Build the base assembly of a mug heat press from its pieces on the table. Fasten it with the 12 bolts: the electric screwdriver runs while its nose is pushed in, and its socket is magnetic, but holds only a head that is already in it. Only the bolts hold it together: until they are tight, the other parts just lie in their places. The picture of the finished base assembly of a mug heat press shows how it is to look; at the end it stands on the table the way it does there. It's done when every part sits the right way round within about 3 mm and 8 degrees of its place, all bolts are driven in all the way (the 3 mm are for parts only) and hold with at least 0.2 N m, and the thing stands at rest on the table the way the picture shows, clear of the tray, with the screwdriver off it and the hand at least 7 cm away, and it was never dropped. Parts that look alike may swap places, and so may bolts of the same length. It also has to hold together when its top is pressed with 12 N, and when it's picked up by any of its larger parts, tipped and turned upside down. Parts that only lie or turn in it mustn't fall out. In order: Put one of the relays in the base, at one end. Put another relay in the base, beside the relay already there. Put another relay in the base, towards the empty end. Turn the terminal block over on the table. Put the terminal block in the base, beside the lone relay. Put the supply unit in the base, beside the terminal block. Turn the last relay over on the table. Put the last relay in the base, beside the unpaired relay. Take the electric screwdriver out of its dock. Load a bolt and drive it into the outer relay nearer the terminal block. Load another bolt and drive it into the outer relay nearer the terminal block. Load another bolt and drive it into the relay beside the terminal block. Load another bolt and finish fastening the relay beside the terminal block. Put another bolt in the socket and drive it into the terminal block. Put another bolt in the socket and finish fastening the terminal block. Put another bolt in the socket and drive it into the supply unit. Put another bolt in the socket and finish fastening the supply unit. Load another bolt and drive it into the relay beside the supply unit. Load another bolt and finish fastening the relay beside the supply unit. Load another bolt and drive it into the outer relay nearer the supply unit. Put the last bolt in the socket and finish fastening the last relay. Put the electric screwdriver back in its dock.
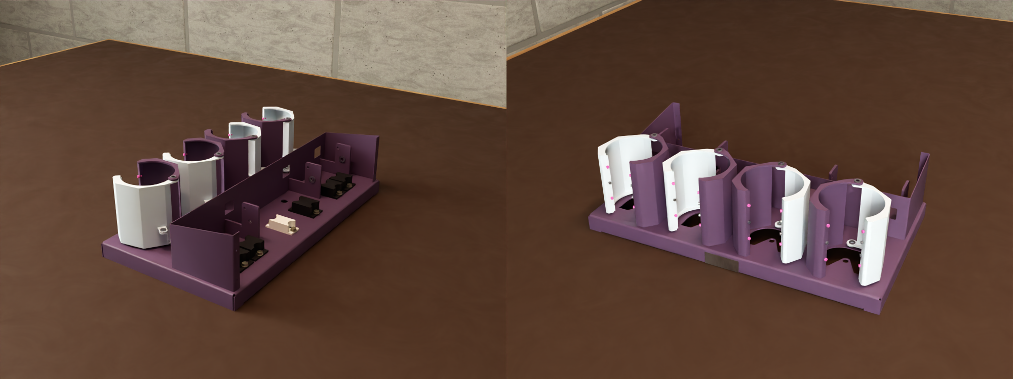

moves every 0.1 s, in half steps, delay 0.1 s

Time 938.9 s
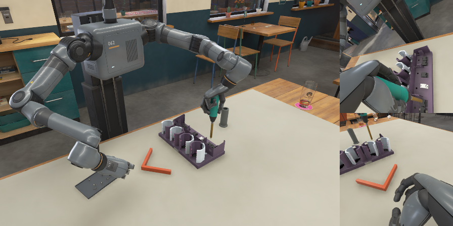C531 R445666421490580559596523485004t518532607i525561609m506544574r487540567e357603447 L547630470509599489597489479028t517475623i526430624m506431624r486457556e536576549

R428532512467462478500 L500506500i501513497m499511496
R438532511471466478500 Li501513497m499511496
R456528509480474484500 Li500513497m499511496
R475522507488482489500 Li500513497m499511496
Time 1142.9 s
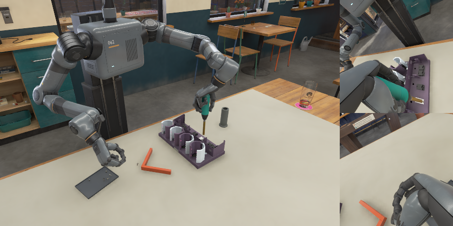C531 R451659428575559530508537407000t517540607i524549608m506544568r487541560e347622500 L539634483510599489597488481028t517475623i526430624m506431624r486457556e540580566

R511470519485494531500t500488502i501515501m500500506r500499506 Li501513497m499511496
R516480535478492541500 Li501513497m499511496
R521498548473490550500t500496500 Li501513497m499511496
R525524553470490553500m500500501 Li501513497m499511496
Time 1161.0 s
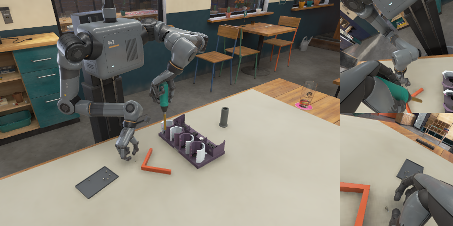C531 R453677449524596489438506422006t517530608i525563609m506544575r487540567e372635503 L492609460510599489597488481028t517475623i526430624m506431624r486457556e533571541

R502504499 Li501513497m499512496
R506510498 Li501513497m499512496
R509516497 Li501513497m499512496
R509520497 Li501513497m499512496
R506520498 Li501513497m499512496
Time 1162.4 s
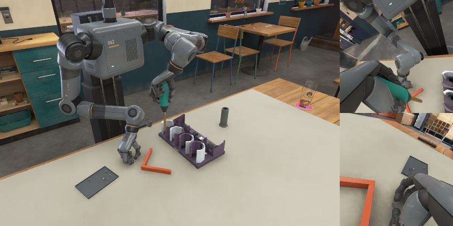C531 R455682448524596488438506422002t517533607i525559609m506544575r487540567e374635502 L492609460510599489597488481028t517475623i526430624m506431624r486457556e533571541

Rt500502500i500495500 Li501513497m499512496
Li501513497m499512496
Rt500503500i500495500 Li501513497m499512496
Ri500496500 Li501513497m499512496
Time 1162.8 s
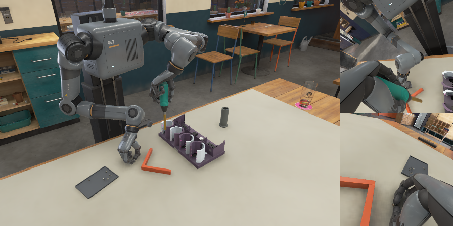C531 R455682448524596489438506422000t518535607i525555609m506544575r487540567e374635502 L492609460510599489597488481028t517475623i526430624m506431624r486457556e533571541

Rt500503500 Li501513497m499512496
Rt500503500i500498500 Li501513497m499512496
R498504501t500503500 Li501513497m499512496
Rt500503501 Li501513497m499512496
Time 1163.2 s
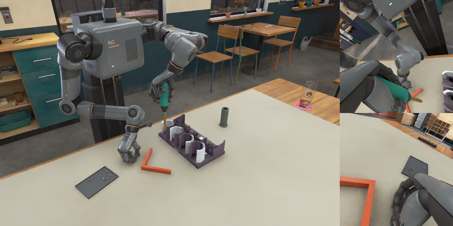C531 R455682448524596489438507422000t518537607i524551609m506544575r487540567e374635502 L492609460510599489597488481028t517475623i526430624m506431624r486457556e533571541

Rt500501501 Li501513497m499512496
Rt500501500i500498499m500500499r500500499 Li501513497m499512496
Rt500501499i500497498m500500497r500500497 Li501513497m499512496
R498502501 Li501513497m499512496
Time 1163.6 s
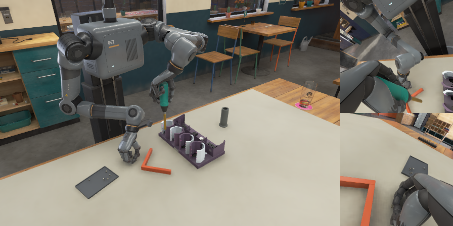C531 R455682448524596489438507422000t518538607i524551609m506544575r487540566e374635502 L492609460510599489597488481028t517475623i526430624m506431624r486457556e533571541

R498498501m500500497r500500497 Li501513497m499512496
R498494501m500500497r500500497 Li501513497m499512496
R500490500m500500497 Li501513497m499512496
R500488500m500500497r500501498 Li501513497m499512496
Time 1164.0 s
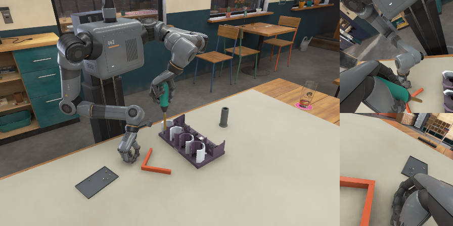C531 R455682448524596489438507422000t517538607i524550609m506544571r487540563e374635502 L492609460510599489597488481028t517475623i526430624m506431624r486457556e533571541

R500486500 Lt503474491i501513497m499512495
R500486500r500501499 Li501513497m499512495
R500488500 Li501513497m499512496
Li501513497m499512496
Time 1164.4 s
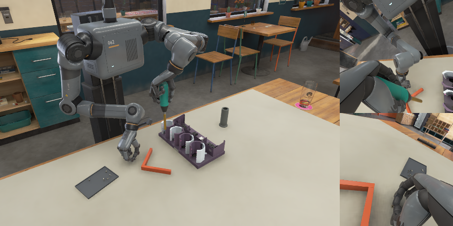C531 R455679448524596489438507422000t517538607i524550609m506544568r487541561e375635502 L492609460510599489597488481028t517474623i526429624m506431624r486457556e533571541

Li501513497m499512496
Li501513497m499512496
Li501513497m499512496
Li501513497m499512496
Li501513497m499512496
Li501513497m499512496
Li501513497m499512496
Li501513497m499512496
Li501513497m499512496
Li501513497m499512496
Li501513497m499512496
Li501513497m499512496
Li501513497m499512496
Li501513497m499512496
Li501513497m499512496
Li501513497m499512496
Li501513497m499512496
Li501513497m499512496
Li501513497m499512496
Li501513497m499512496
Li501513497m499512496
Li501513497m499512496
Li501513497m499512496
Li501513497m499512496
Li501513497m499512496
Li501513497m499512496
Li501513497m499512496
Li501513497m499512496
Li501513497m499512496
Li501513497m499512496
Li501513497m499512496
R498498501 Li501513497m499512496
R500488500500496494500 L498498501501498502500i501513497m499512496
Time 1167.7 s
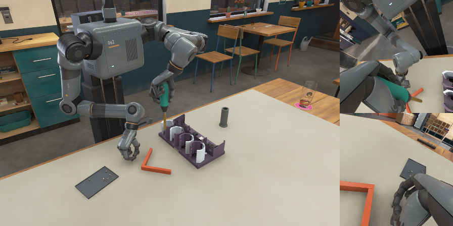C531 R455678448524596489438507422000t517538607i524550609m506544568r487541560e375635502 L492609460510599489597488481028t517474623i526429624m506431624r486457556e533571541

R502476499500490487500 L498498501501494502500i501513497m499512496
R505458496500482477500e455486492 L499498503500492500500i501513497m499512496
R510442492499476466500 L499496503500492500500i501513497m499512496
R517430488503468459500 Li501513497m499512496
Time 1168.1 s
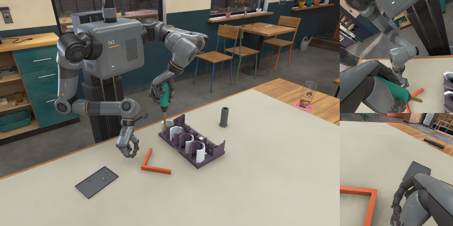C531 R457671448537592492447514416000t517538607i524550609m506544568r487541560e369634502 L492609460509599490598489485028t517474623i526429624m506431624r486457556e533571542

R528424484507464453500 L500498500500496500500i501513497m499512496
R541426477508462451500e450474471 L500498500i501513497m499512496
R550432474510462450500 Li501513497m499512496
R558436473515462450500 Li501513497m499512496
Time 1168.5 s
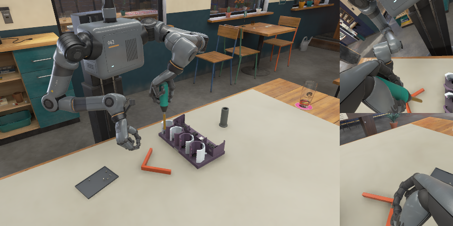C531 R465655444566574510479531407000t517538607i524550608m506544568r487541560e357628498 L492609460509599490599489487028t517474623i526429624m506431624r486457556e534571542

R565442475519460451500 Li501513497m499512496
R567456485521460452500i500498499e495482424 Li501513497m499512496
R561470498524462453500 Li501513497m499512496
R544494512527464457500t501502499 Lt502474491i501513497m499512496
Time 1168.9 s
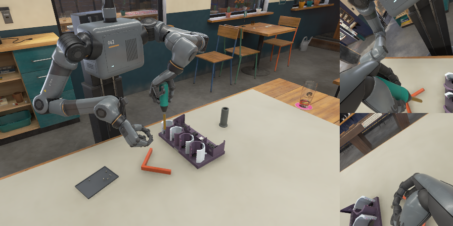C531 R481643442580539545525546415000t517538607i524550608m506544568r487541560e354624481 L492609460509599490599489487028t517474623i526429624m506431624r486457556e534571542

R528516526529464462500 Li501513497m499512496
R512536530529468467500e490460429 Li501513497m499512495
R501552527527474474500e507484459 Li501513497m499512495
R501554527522478479500e524516496 Li501513497m499512496
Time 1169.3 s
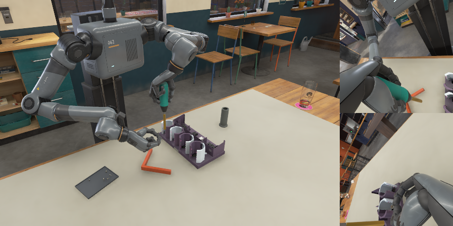C531 R485647448574511566553551433000t517538607i524550608m506544568r487541560e353618469 L492609460509599490599489487028t517474623i526429624m506431624r486457556e534571542

R513544536519480481500i500498499 Li501513497m499512496
R523534541514484487500 Li501513497m499512496
R531518540508492493500 Li501513497m499512496
R529506534 Li501513497m499512496
